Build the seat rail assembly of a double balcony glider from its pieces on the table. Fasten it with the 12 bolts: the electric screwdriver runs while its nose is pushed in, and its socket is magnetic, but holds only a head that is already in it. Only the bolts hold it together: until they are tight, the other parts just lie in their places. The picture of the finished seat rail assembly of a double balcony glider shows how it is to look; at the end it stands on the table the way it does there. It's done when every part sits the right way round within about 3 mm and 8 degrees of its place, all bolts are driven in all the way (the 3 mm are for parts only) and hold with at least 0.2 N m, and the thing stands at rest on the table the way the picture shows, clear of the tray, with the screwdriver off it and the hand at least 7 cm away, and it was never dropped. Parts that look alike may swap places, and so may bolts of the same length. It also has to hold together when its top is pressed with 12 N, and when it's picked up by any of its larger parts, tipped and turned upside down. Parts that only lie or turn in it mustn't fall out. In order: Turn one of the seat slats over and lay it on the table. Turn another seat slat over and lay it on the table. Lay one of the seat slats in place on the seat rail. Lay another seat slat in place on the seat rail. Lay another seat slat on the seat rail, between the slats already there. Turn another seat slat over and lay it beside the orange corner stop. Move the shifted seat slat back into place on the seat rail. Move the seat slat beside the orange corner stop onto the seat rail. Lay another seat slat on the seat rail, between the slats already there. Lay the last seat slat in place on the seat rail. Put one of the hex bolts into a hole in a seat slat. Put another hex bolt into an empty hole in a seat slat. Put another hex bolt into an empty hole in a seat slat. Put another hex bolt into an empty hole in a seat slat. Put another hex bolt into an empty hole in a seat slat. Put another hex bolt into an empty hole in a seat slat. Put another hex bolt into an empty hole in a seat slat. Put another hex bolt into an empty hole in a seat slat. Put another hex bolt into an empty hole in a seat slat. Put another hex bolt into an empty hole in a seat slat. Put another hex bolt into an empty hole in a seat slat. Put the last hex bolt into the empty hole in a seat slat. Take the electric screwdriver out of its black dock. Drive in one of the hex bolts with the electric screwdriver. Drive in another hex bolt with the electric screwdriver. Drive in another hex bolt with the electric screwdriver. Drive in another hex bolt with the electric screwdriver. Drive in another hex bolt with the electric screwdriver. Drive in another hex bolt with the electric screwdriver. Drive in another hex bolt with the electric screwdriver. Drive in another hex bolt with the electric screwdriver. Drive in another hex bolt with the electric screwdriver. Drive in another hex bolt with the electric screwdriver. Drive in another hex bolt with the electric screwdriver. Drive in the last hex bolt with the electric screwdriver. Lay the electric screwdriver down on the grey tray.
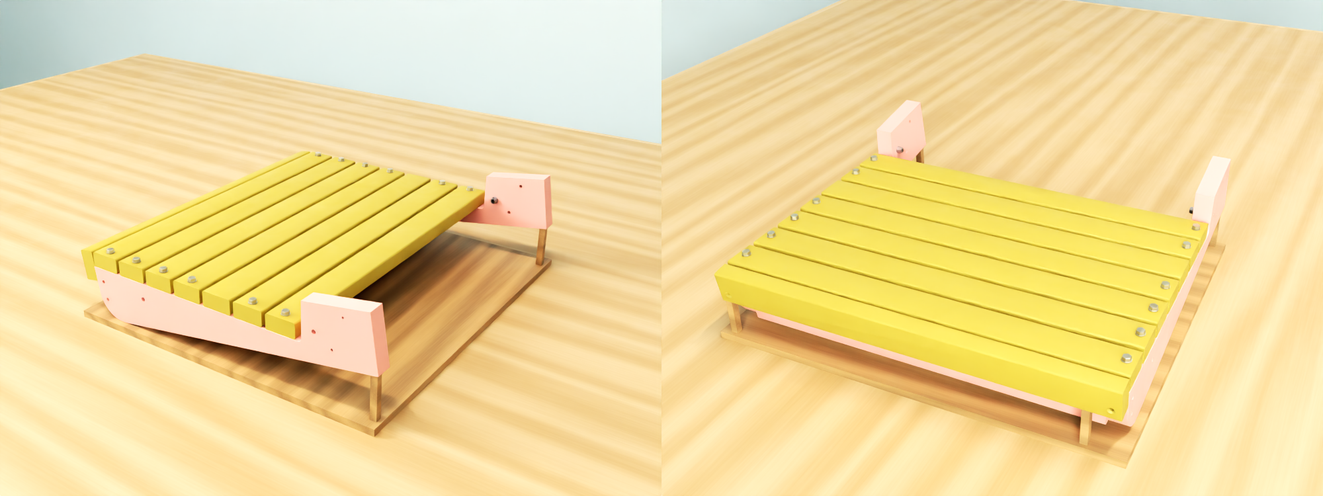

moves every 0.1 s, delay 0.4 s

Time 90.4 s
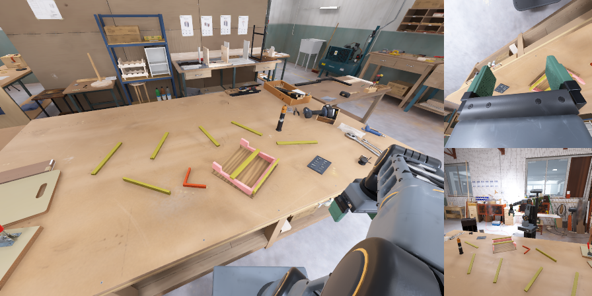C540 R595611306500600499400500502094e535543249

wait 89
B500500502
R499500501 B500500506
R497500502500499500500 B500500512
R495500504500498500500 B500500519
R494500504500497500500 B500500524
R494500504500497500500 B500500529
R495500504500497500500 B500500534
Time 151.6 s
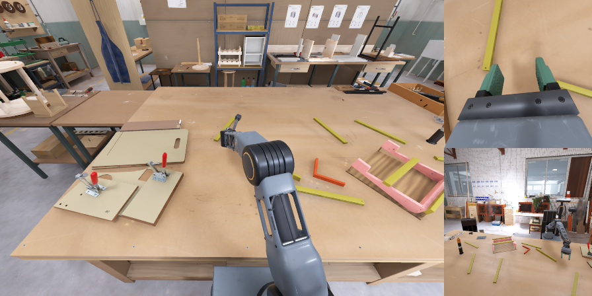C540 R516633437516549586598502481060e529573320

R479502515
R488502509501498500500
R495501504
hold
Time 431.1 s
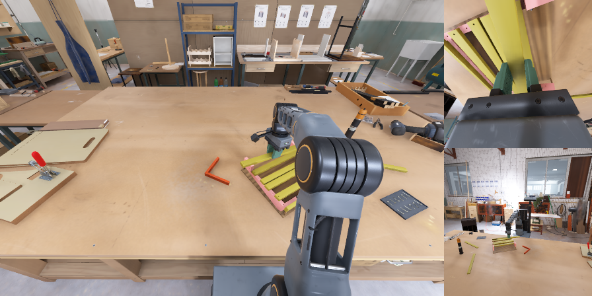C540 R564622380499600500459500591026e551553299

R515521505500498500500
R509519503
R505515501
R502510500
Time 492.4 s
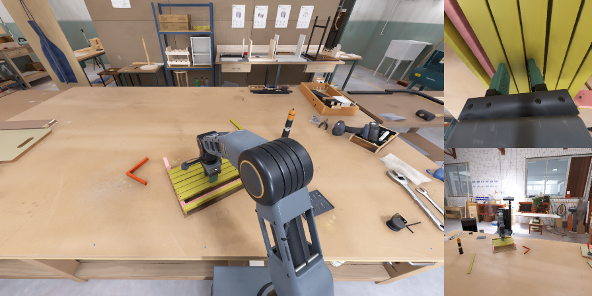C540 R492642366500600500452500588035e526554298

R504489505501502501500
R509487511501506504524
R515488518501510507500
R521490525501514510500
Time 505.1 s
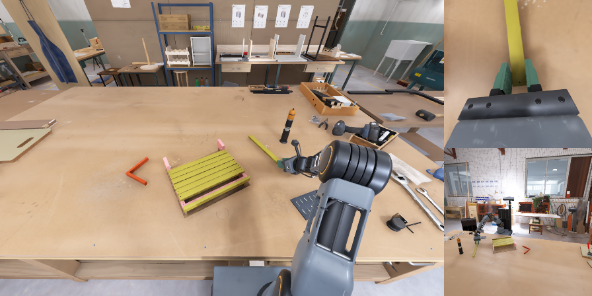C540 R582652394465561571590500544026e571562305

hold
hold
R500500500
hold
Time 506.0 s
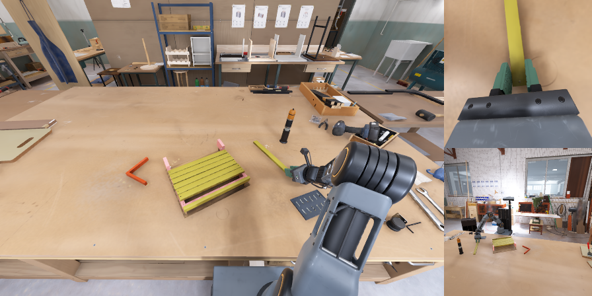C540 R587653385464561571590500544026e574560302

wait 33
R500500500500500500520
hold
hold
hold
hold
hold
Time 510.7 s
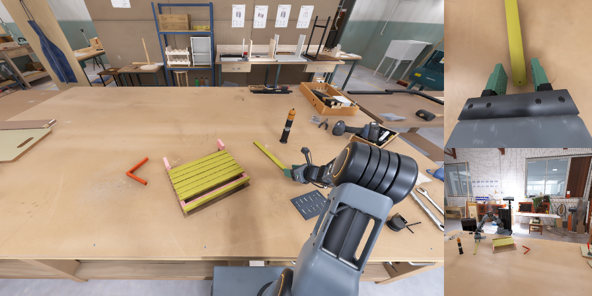C540 R587652385464560571590501544046e573560301

R507475489495500497500
R506481489494500497500
R505488490495500498500
R503494493497500499500
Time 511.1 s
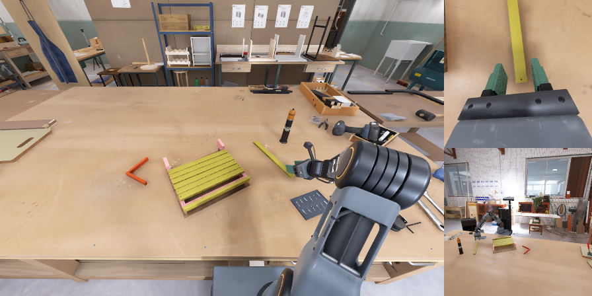C540 R588643384465563569589500545046e570555296

R502498496498500499500
hold
hold
hold
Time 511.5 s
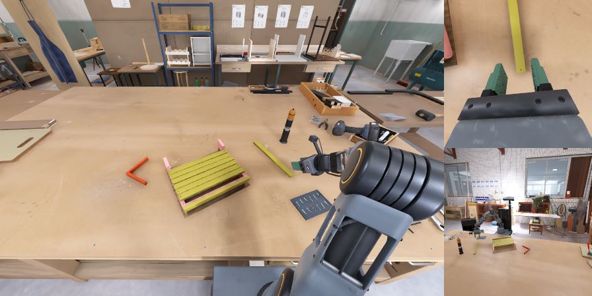C540 R591634378468569564589500545046e567551290

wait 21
R498501503499499500500
R496503507498498500500
R492505512495495501500
R488507517491493501500
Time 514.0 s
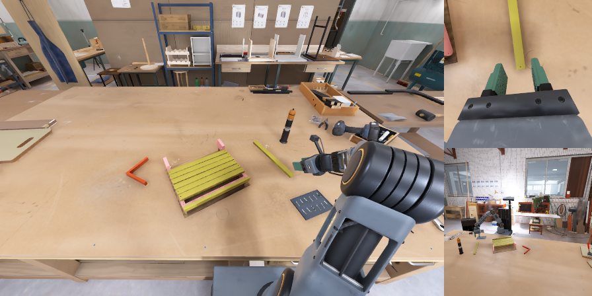C540 R591634378468570563589500545046e567551289

R485509525487492500500
R482512530483491498500
R482514532480492495500
R483515532479495492500
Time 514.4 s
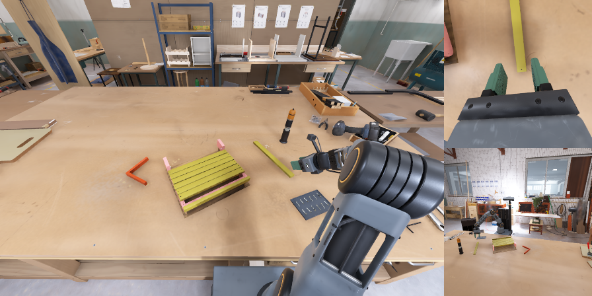C540 R589635382464574558587504549046e568554295

R485515531479499488500
R485516530481502484500
R486515528485504482500
R488515525488506482500
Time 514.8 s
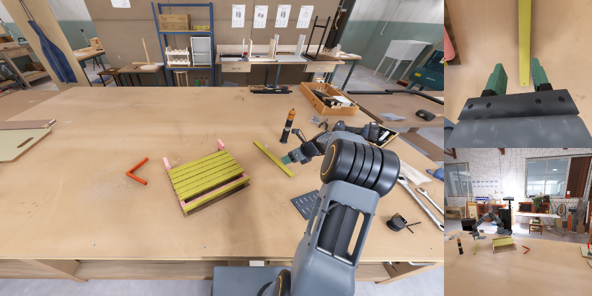C540 R581641395463587531581514557046e568565311

R491516520492506485500
R493516515495505489500
R496513509498503494500
R498510505500501497500
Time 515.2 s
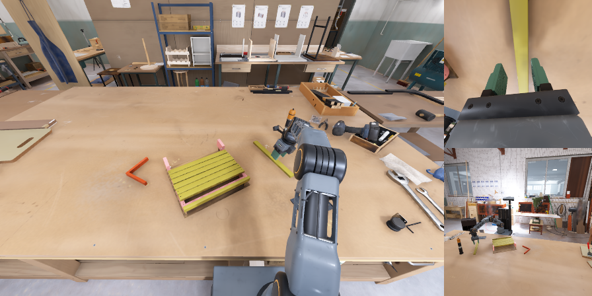C540 R576647406482598508585511552046e563577323

R500506502
R499504501
hold
hold
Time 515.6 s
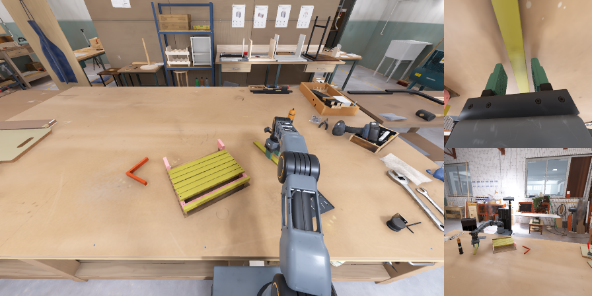C540 R573654413500600500589500545046e558591331

hold
hold
hold
hold
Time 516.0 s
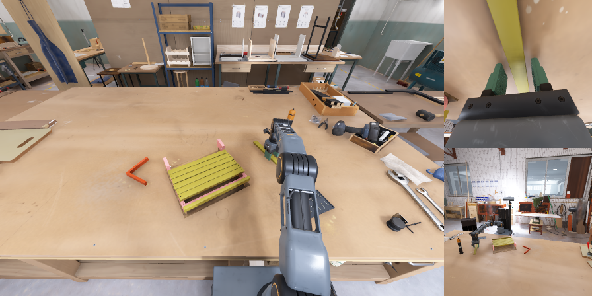C540 R573655413500600500589500545046e558591331

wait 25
R500500500500500500460
R500500500500500500460
R500500500500500500460
R500500500500500500460
R500500500500500500464
hold
hold
hold
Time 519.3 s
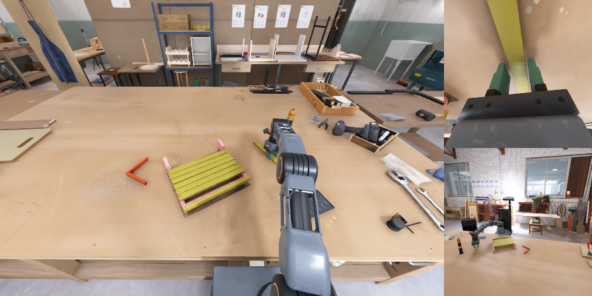C540 R573655413500600500589499545027e558591331

R500500500
R500498500
R500496500
R500491500
R500486500
R497479498500499500500
R494474495500497500500
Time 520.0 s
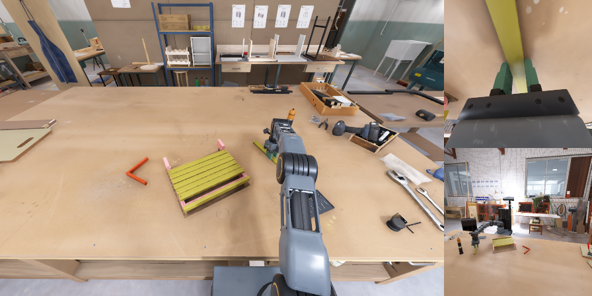C540 R573655413500600500589500545026e558591331

R491472492500495500500
R488472490499492500500
R484471487499489500500
R481471484500487500500
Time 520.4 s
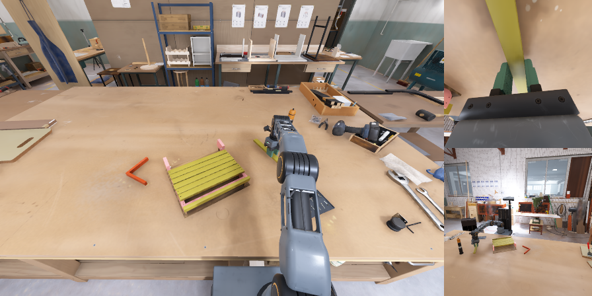C540 R572648413500600501589499546026e557587329

R478473480500484500500
R475477478500483500500
R472481477500482501500
R470483476499481501500
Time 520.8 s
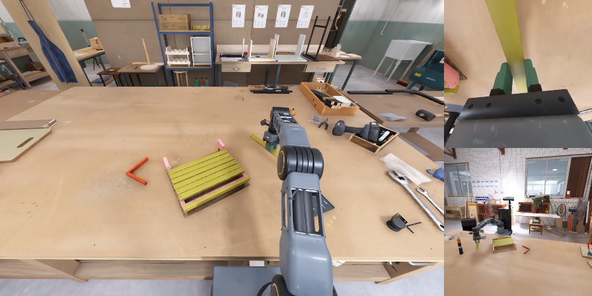C540 R566636408500600500582500558026e554575323

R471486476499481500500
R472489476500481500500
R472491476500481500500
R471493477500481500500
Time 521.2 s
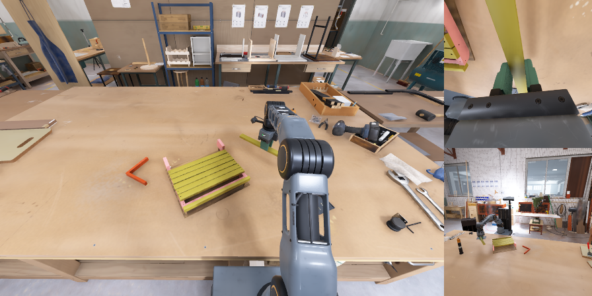C540 R554626398500600501563500577026e548563313

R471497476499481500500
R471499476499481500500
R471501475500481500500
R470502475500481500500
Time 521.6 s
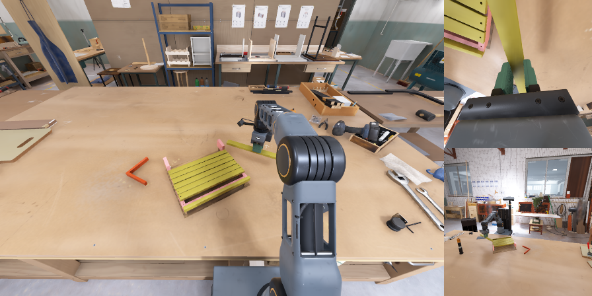C540 R542622388500600501538499592008e543555303

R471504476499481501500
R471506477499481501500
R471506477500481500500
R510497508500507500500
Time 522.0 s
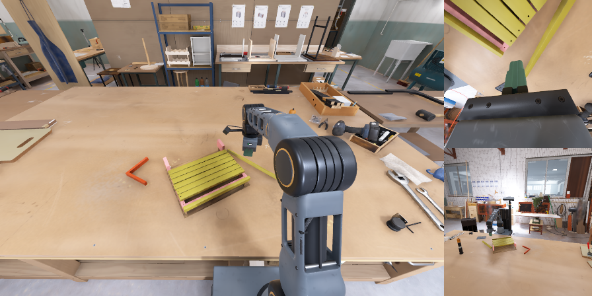C540 R529621377501600501510499599000e540550295

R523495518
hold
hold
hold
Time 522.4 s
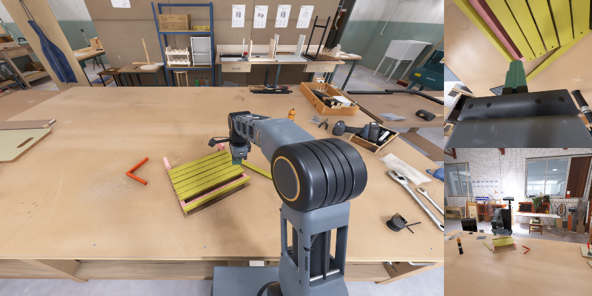C540 R518623368500600500485500599000e538549292

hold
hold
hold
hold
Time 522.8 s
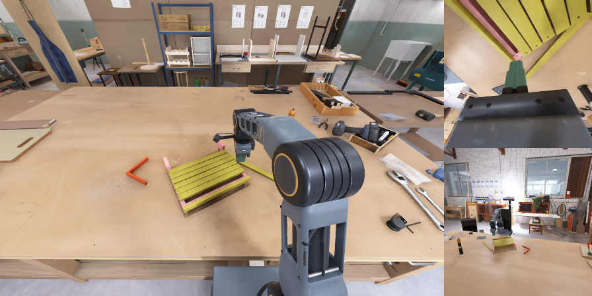C540 R524622373500600500498500600000e539549293

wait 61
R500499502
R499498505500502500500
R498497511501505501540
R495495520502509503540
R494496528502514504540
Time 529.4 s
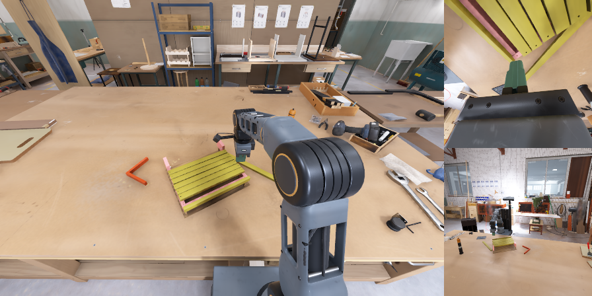C540 R524622373500600500498500600000e539549293

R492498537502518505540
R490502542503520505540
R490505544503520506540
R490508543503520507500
